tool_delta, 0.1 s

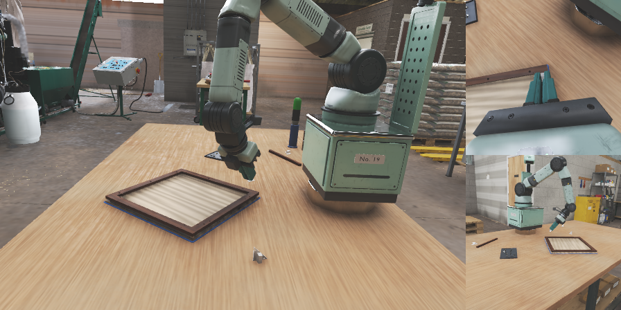R 62 306 836, 35 79 51, 83 0 -56, 7. Camera 396, 2 29 96, 100 -5 0

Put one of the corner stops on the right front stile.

R505487520501511500493
